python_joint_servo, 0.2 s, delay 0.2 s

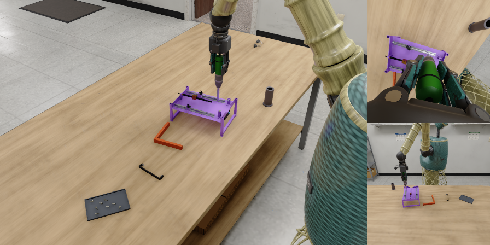R joints 148 9 -50 115 28 -41 39, 480 -652 245, -1 0 -100, -95 33 1, 35. Torso joints 605. Base. Camera 414 646 946, 14 -78 -61, -99 -15 -3
arm.servo_j([2.591, 0.163, -0.881, 2.004, 0.484, -0.722, 0.674])
arm.gripper.move(0.035)
torso.move(0.605)
base.move(0.000, 0.000, 0.000)

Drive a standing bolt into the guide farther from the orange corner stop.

arm.servo_j([2.588, 0.169, -0.878, 2.002, 0.485, -0.722, 0.673])
arm.gripper.move(0.025)
